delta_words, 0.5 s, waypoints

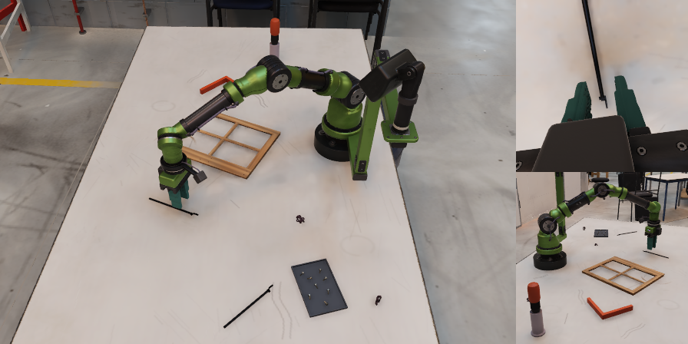R -224 999 935, 0 100 0, 39 0 92, 30. Camera 1043, 0 69 72, 100 1 0

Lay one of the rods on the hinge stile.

R left 4 down 32 near 3 cw 2 close 16
